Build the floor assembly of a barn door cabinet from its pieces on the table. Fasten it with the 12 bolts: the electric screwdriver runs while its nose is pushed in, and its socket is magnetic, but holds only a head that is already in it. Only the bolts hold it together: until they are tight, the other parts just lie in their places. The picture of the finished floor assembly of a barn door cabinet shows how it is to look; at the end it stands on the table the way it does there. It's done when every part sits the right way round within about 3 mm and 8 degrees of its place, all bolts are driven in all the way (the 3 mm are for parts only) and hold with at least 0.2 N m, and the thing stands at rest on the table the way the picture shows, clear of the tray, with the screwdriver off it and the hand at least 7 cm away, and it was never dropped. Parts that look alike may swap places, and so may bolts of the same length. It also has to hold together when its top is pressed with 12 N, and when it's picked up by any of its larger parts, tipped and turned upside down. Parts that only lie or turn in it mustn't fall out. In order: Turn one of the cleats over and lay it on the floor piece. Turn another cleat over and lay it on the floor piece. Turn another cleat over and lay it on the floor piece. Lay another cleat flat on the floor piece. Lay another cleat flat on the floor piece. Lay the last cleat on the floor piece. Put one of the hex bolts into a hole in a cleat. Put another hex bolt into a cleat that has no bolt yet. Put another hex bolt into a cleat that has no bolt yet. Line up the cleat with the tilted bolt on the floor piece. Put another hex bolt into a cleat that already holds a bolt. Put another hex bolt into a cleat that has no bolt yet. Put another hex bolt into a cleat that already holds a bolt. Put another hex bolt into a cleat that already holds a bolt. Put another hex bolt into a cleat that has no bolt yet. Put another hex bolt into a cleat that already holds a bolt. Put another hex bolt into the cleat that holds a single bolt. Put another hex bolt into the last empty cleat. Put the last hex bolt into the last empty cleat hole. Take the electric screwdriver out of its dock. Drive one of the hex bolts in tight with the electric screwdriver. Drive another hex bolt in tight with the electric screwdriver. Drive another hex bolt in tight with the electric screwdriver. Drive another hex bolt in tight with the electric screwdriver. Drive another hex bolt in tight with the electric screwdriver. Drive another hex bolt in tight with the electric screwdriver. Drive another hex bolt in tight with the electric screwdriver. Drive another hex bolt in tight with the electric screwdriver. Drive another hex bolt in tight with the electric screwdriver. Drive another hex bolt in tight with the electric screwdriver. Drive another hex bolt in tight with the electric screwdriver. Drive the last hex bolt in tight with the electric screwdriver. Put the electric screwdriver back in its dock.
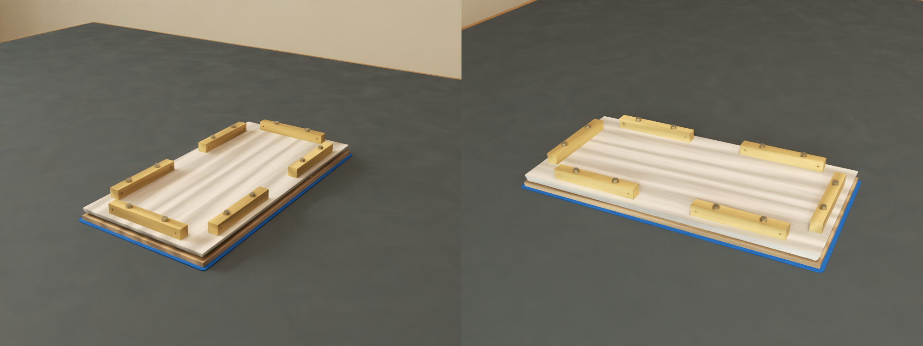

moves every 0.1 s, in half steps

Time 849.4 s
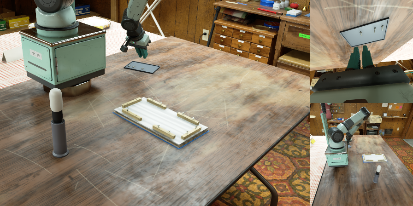C528 R497645647526582551412499547012e499532571

R497554517522502486500
R499548506513500491500e515602460
R500540500
R502522498502500500500
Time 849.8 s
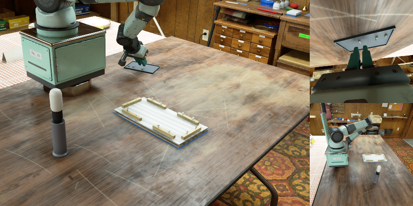C528 R497654650532575558412500547012e503553563

R500510500502500500500
hold
R500500500
hold
hold
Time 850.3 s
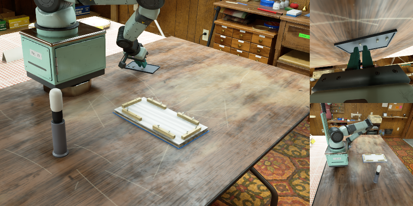C528 R497656649532574559412500547012e503555562

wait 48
R500502500
R500506500
R500512500
R500512500
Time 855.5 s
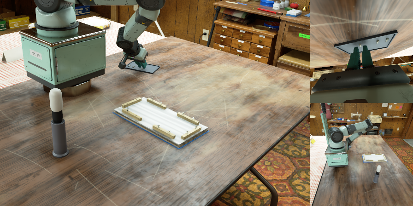C528 R497657649532574559412500547012e503556562

R498510500
hold
hold
R500500500500500500488
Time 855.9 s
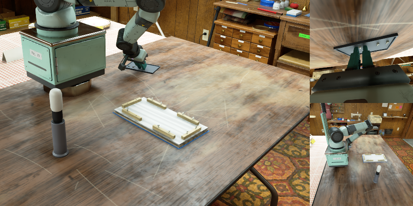C528 R497658650532574559412500547012e503557563

hold
hold
hold
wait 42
R500488500
